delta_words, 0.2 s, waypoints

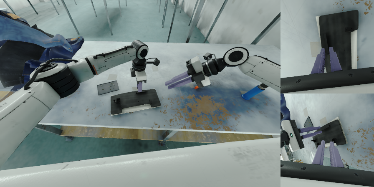R 152 375 328, -71 70 11, 63 69 -35, 16. L -5 467 379, 0 100 0, 20 0 -98, 15. Base. Head -6 54. Camera 531, 0 81 59, 100 0 0

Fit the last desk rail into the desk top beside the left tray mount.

R right 0 L up 22 tipaway 0 B500500500
